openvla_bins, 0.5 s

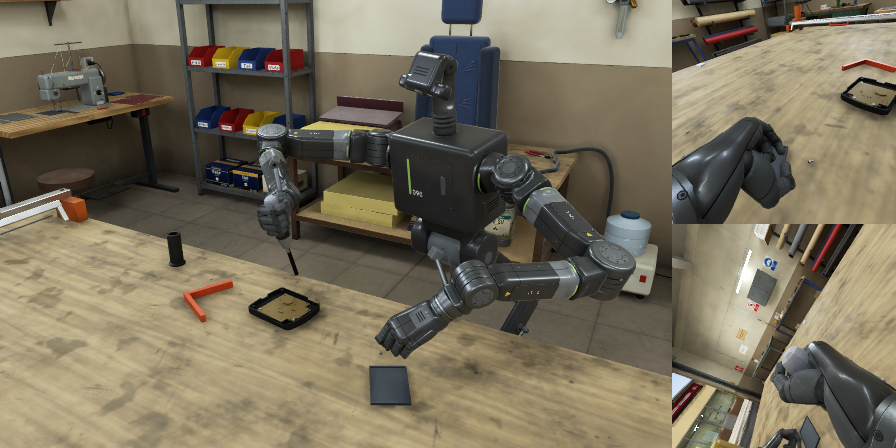R -104 -20 1244, 59 15 -79, -78 35 -52, 0, tips 35 64 103, 20 37 69, 5 36 69, -9 31 65, -21 30 63. L 122 248 1159, -21 65 73, 89 -17 42, 3, tips 18 -34 106, 18 -60 107, 6 -43 74, -10 -41 66, -21 -39 60. Base. Camera 734, -2 -92 -39

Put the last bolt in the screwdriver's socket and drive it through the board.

100 115 166 136 113 148 0 128 128 128 128 128 128 128 128 128 128 128 128 128 128 128 128 132 124 67 146 105 7 128 128 128 128 128 128 128 128 128 128 128 128 128 128 128 128 128 128
